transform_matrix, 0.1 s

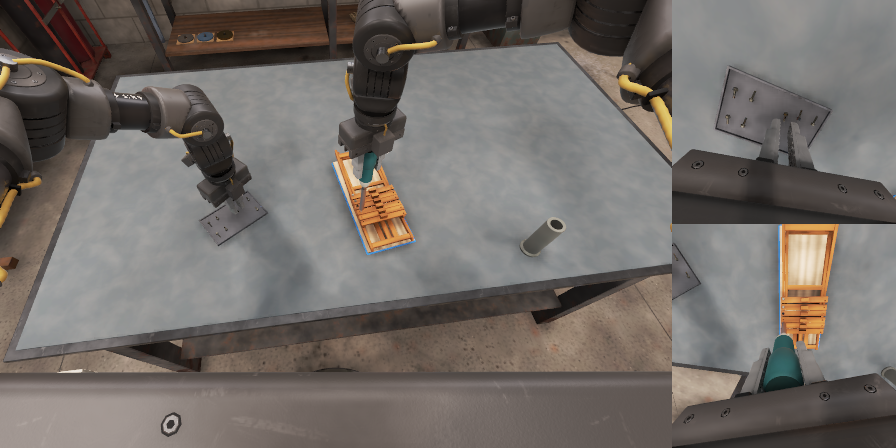R 550 -63 208, 1 0 -100, 50 -87 0, 35. L 581 252 30, 0 0 -100, 78 -63 0, 12. Base. Head 0 58. Camera 120 0 683, 53 0 -85, 0 -100 0
right matrix: 0.867 0.499 0.010 0.550 0.499 -0.867 0.005 -0.063 0.011 0.001 -1.000 0.208; gripper: 0.035
left matrix: 0.627 0.779 0.004 0.581 0.779 -0.627 0.000 0.252 0.002 0.003 -1.000 0.030; gripper: 0.012
base: 0.000 0.000 0.000
head: -0.002 1.012

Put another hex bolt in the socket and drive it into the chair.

right matrix: 0.867 0.499 0.010 0.552 0.499 -0.867 0.005 -0.062 0.011 0.001 -1.000 0.207; gripper: 0.000
left matrix: 0.614 0.790 0.004 0.581 0.790 -0.614 0.000 0.252 0.002 0.003 -1.000 0.027; gripper: 0.009
